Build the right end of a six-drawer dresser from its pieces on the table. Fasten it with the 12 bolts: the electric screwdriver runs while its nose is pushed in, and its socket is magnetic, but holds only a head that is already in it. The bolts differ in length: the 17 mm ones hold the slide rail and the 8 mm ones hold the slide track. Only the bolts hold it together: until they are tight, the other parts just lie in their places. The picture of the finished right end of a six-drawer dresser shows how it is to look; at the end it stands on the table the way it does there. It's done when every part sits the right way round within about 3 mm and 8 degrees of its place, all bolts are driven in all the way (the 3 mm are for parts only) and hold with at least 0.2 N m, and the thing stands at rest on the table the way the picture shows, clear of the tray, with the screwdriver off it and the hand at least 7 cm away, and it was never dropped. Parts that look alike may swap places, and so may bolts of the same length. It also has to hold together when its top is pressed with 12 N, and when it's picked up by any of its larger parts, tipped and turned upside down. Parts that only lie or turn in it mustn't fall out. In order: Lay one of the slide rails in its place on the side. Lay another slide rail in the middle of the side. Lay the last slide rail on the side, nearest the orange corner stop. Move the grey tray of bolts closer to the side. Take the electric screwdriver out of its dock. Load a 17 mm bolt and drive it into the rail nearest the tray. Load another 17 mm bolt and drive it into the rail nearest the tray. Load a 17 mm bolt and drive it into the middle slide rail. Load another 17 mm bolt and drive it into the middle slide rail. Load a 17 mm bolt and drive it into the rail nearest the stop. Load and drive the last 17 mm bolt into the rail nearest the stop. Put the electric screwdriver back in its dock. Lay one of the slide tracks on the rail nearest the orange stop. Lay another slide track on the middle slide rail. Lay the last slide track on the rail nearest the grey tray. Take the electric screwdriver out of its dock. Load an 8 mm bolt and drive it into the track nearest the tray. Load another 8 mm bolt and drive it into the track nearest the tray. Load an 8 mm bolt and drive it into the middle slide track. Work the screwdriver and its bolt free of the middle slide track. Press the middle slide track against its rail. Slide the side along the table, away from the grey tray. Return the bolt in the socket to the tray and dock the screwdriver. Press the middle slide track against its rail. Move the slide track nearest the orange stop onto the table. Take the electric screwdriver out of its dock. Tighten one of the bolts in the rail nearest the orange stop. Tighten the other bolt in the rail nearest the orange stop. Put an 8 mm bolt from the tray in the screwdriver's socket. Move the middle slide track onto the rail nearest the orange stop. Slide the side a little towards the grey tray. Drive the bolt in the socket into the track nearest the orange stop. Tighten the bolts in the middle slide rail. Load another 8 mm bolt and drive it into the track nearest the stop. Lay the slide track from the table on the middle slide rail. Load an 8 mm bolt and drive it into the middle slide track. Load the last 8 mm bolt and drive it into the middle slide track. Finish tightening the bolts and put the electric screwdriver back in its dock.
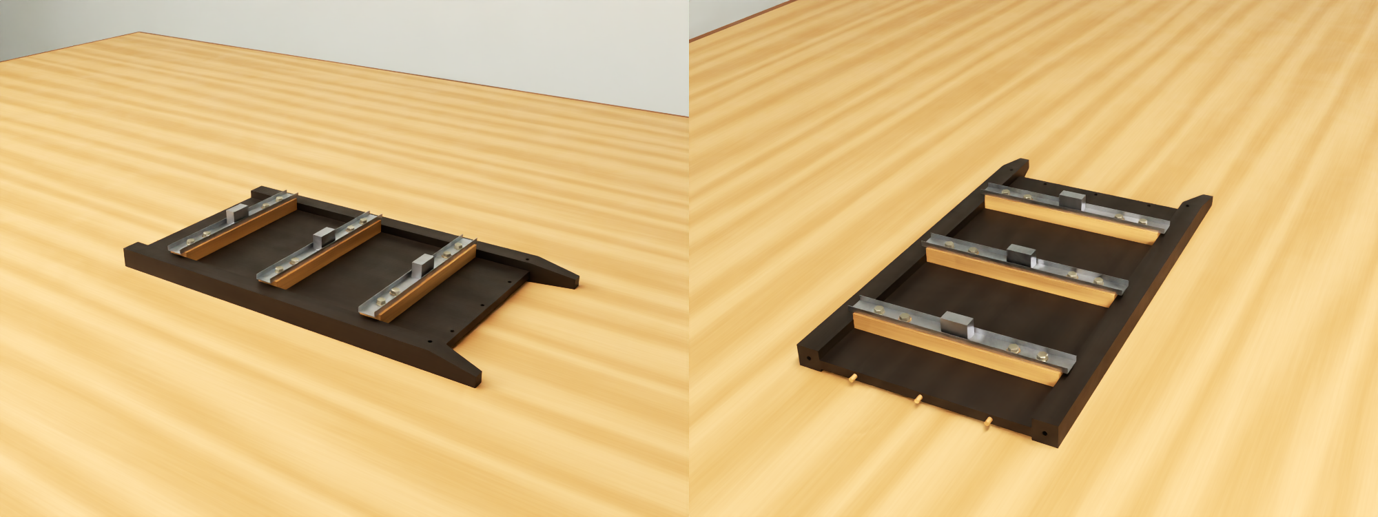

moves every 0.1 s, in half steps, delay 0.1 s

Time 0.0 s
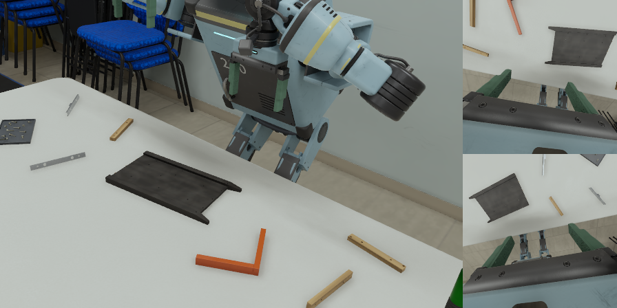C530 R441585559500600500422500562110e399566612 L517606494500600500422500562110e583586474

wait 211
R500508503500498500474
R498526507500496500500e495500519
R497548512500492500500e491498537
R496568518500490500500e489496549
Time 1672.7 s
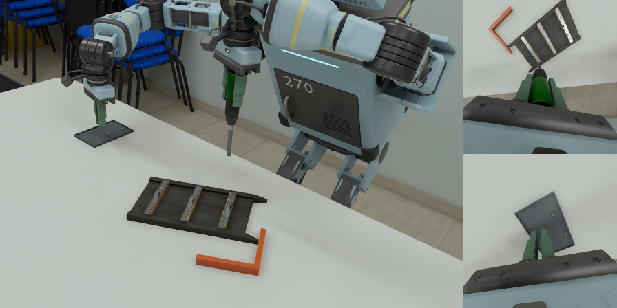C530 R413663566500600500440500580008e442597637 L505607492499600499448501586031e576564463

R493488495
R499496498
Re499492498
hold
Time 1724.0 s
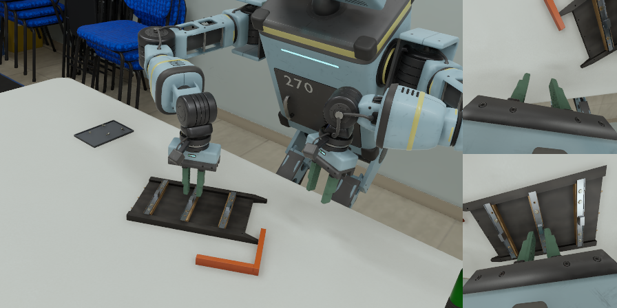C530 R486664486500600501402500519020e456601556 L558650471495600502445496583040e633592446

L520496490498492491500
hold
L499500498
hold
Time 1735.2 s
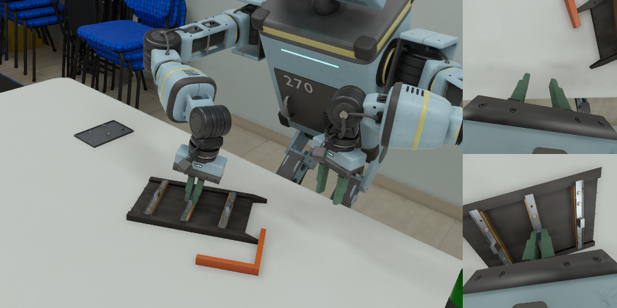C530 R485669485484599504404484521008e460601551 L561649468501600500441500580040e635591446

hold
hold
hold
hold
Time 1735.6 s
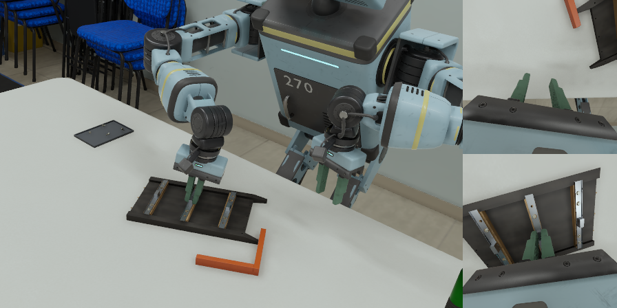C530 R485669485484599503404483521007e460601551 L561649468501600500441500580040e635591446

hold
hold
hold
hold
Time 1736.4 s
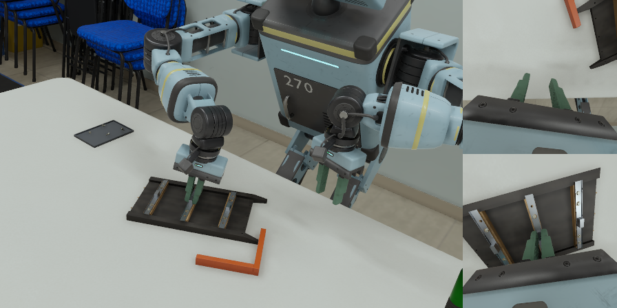C530 R485669485484599503404483521007e460601551 L561649468501600500441500580040e635591446

hold
hold
hold
hold
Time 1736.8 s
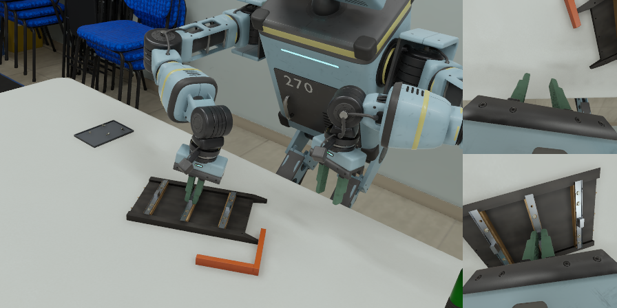C530 R485669485484599503404483521007e460601551 L561649468501600500441500580040e635591446

hold
hold
hold
hold
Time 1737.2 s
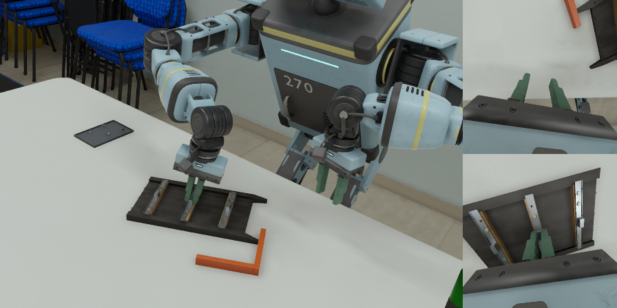C530 R485669485484599503404483521007e460601551 L561649468501600500441500580040e635591446

hold
hold
hold
R500498500501500504500
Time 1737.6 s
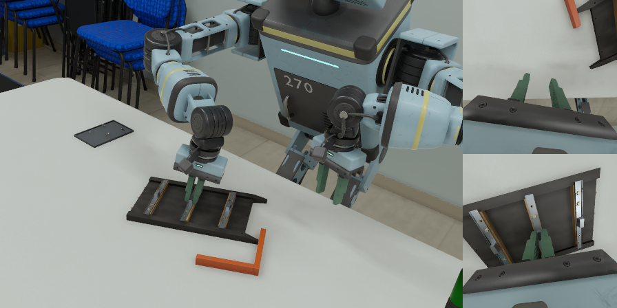C530 R485669485484599503404483521007e460601551 L561649468501600500441500580040e635591446

R500498500502500509500
R502498499501500512500
R502498499501500512500
R502498499503500510500
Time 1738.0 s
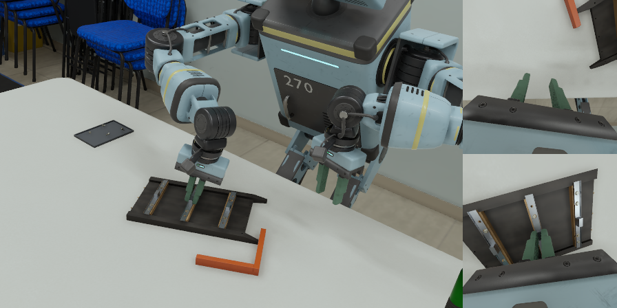C530 R485669485479598504404479521008e461600550 L561649468501600500441500580040e635591446

R503498500503500510500
R503498500502500509500
hold
R500498500500500503500
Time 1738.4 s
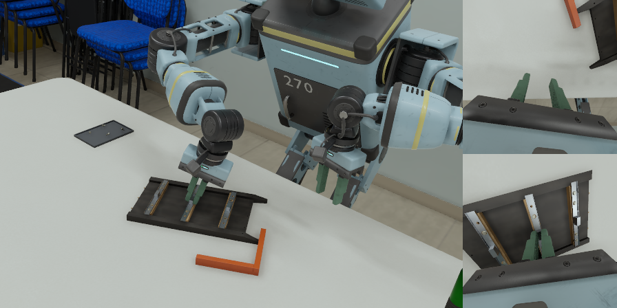C530 R485669485473596506406472520008e463600548 L561649468501600500441500580040e635591446

hold
hold
hold
hold
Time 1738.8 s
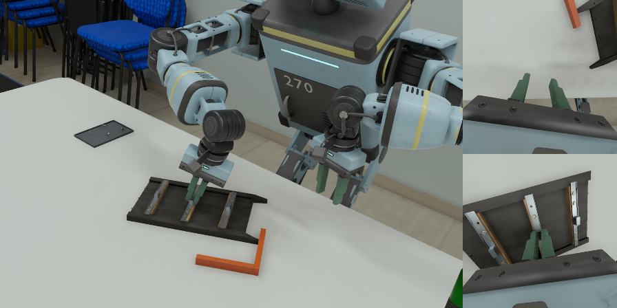C530 R485669485472596505406471520008e463599548 L561649469501600500441500580040e635591446

hold
hold
R500500500
hold
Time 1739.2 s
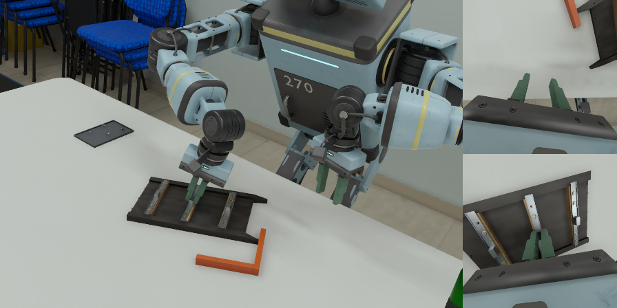C530 R485669485472596505406471520008e463599548 L561649468501600500441500580040e635591446

hold
hold
hold
hold
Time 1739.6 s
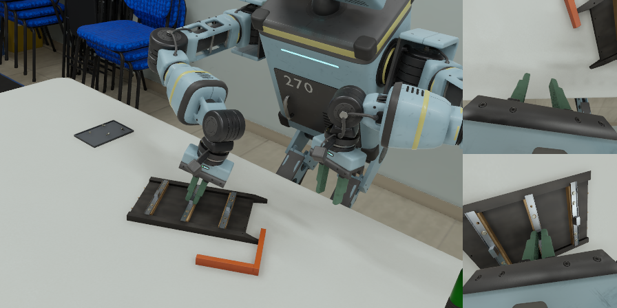C530 R485669485472596505406471520008e463599548 L561649469501600500441500580040e635591446

hold
hold
hold
hold
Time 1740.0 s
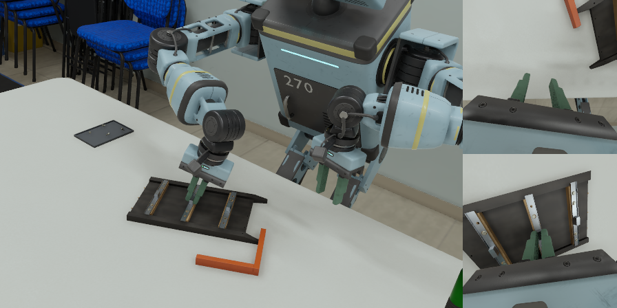C530 R485669485472596505406471520008e463599548 L561649469501600500441500580040e635591446

hold
hold
hold
hold
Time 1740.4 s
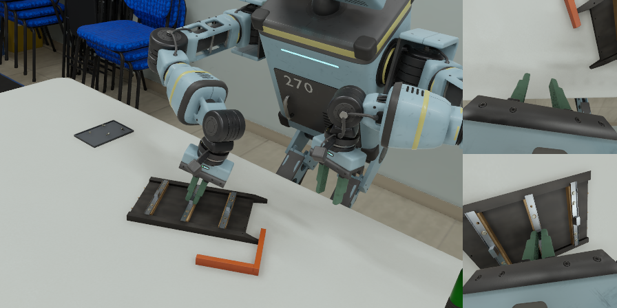C530 R485669485472596505406471520008e463599548 L561649469501600500441500580040e635591446

R500500500501500502500
R500500500502500506500
R503498500503500513500
R503498500502500516500
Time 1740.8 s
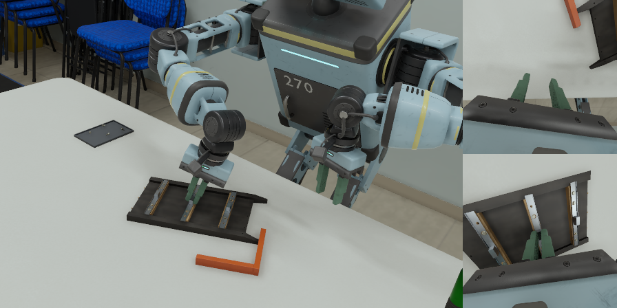C530 R485669485470595506407470520008e464599547 L561649469501600500441500580040e635591446

R502500499503500513500
hold
hold
R502502499500498500500
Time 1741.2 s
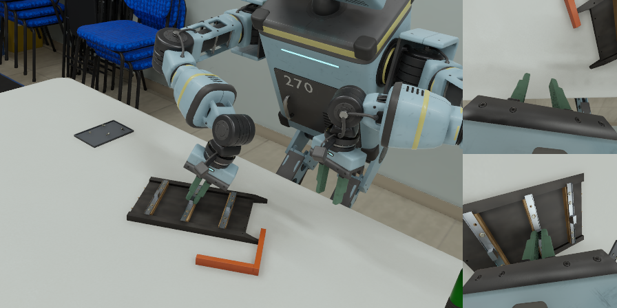C530 R485668485462592508410461520008e467598544 L561649469501600500441500580040e635591446

hold
R501504502500500500500
hold
hold
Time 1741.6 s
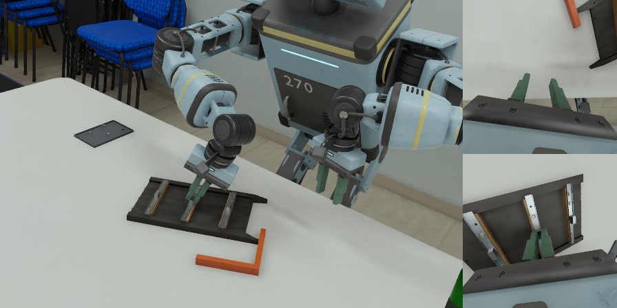C530 R485668485461592508410461520007e467598544 L561649469501600500441500580040e635591446

hold
hold
hold
hold
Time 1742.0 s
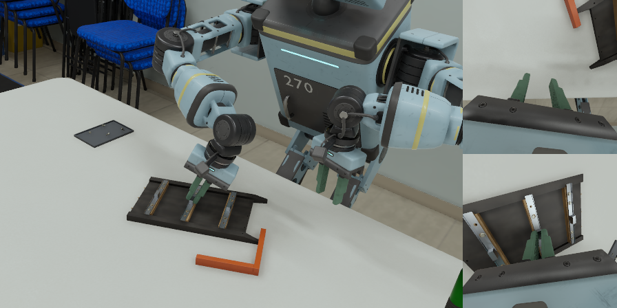C530 R485668485461592508410461520007e467598544 L561649469501600500441500580040e635591446

hold
hold
hold
hold
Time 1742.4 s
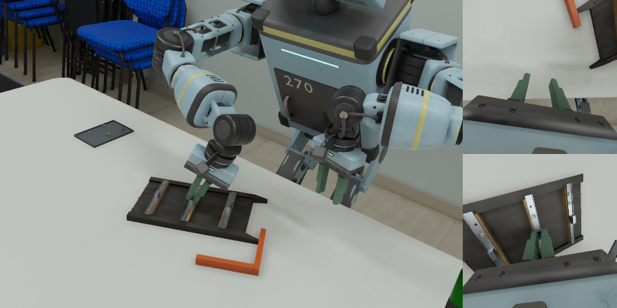C530 R485668485461592508410461520007e467598544 L561649469501600500441500580040e635591446

hold
hold
hold
hold
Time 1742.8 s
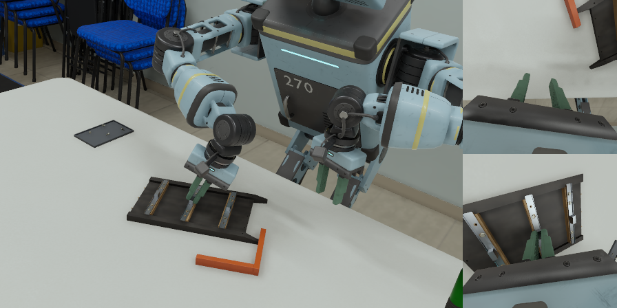C530 R485668485461592508410461520007e467598544 L561649469501600500441500580040e635591446

hold
hold
hold
hold
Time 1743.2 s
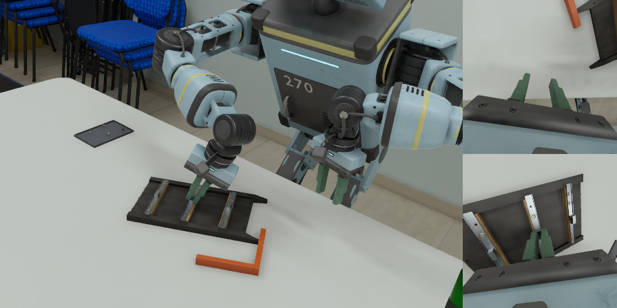C530 R485668485461592508410461520007e467598544 L561649469501600500441500580040e635591446

hold
hold
hold
hold
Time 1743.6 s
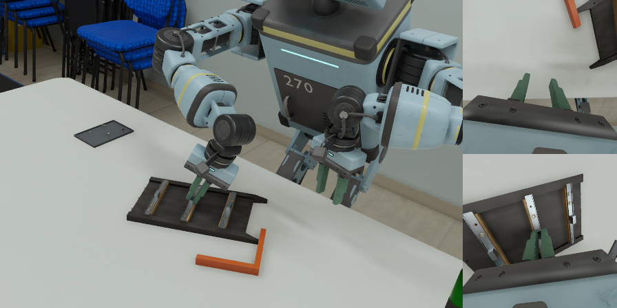C530 R485668485461592508410461520007e467598544 L561649469501600500441500580040e635591446

hold
hold
hold
hold
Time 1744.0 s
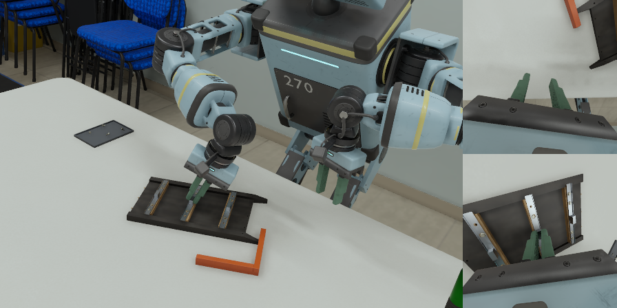C530 R485668485461592508410461520007e467598544 L561649469501600500441500580040e635591446

hold
hold
hold
hold
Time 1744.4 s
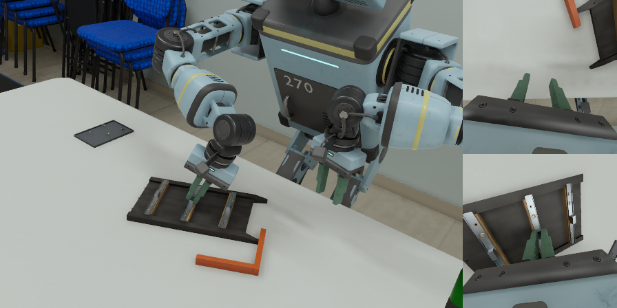C530 R485668485461592508410461520007e467598544 L561649469501600500441500580040e635591446

hold
hold
hold
hold
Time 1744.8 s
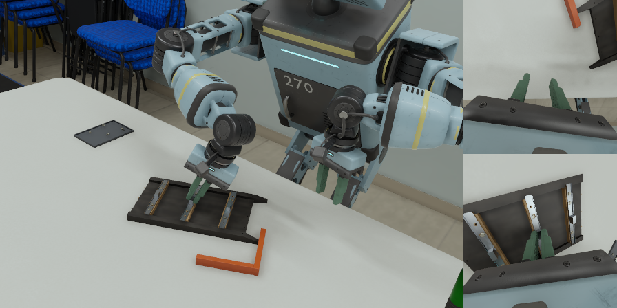C530 R485668485461592508410461520007e467598544 L561649469501600500441500580040e635591446

hold
hold
hold
hold
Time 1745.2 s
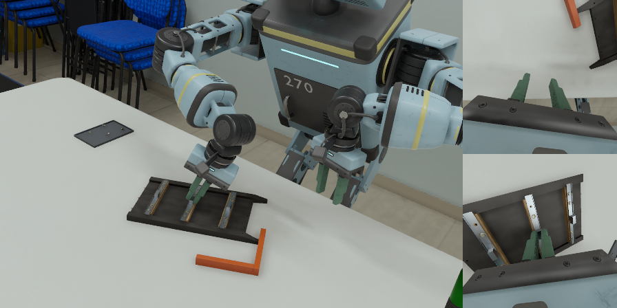C530 R485668485461592508410461520007e467598544 L561649469501600500441500580040e635591446

hold
hold
hold
hold
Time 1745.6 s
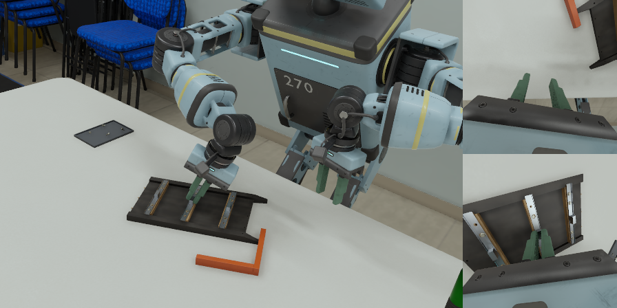C530 R485668485461592508410461520007e467598544 L561649469501600500441500580040e635591446

R500504500500500500514
R500500500500500500513
R500498500
hold
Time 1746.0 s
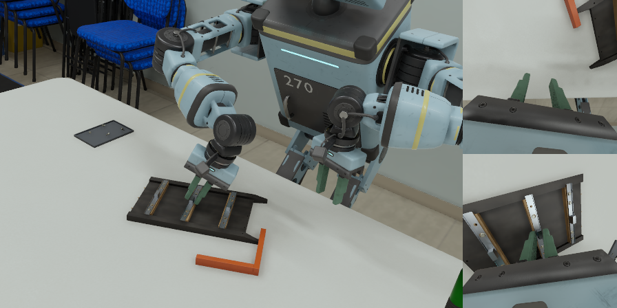C530 R485668485461592508410461520020e467598544 L561649469501600500441500580040e635591446

R500496500
R503488498
R507478492500500497530
R505478483500498490500
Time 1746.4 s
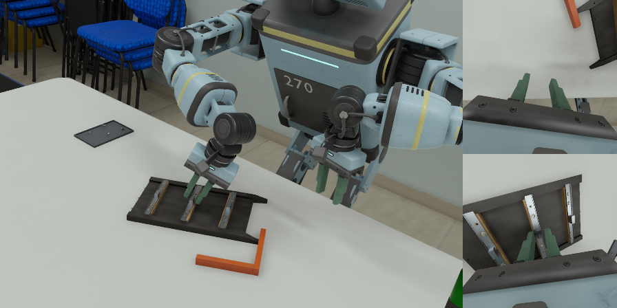C530 R486667485461592508410461520020e467598544 L561649469501600500441500580040e635591446

R499484473496498482500
R490496465496500475500
R485504458495500471500
R483508455494498469500
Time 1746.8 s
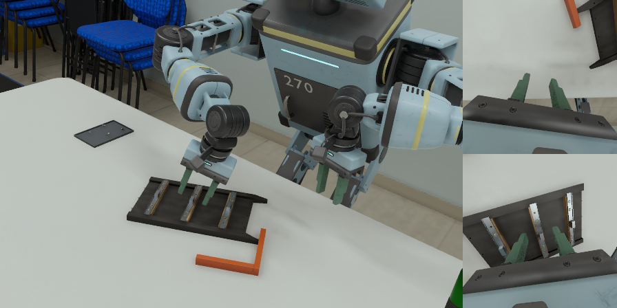C530 R486663480473596506406472520050e467597544 L561649469501600500441500580040e635591446

R484508457494498469500
R486506460493498472500
R491504466495498478500
R495502481496500488500
